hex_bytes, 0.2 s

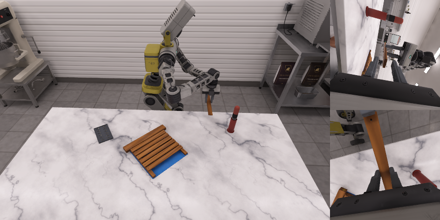R 288 838 1063, 0 100 0, 100 0 -7, 26. L 299 849 1191, -8 0 -100, 0 -100 0, 37. Base. Camera 987, -1 65 76, 100 1 0

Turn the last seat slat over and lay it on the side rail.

75E79881C80D7FA850CE5801810628800800800A40800800800
